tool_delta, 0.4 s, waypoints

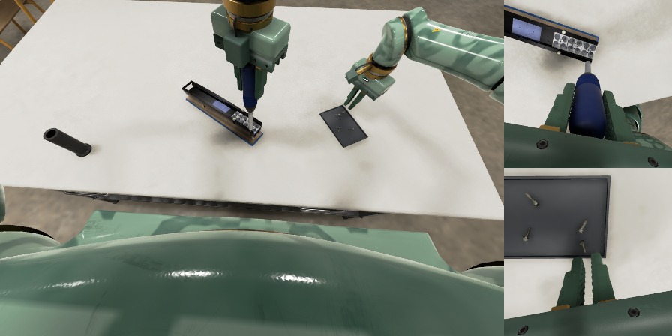R 332 450 409, -1 100 0, -59 0 81, 10. L -3 263 281, 0 100 0, 83 0 -56, 32. Base. Camera 489, 0 93 36, 100 0 0

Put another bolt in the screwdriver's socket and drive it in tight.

R500500500500500500501 L501500503500500500468
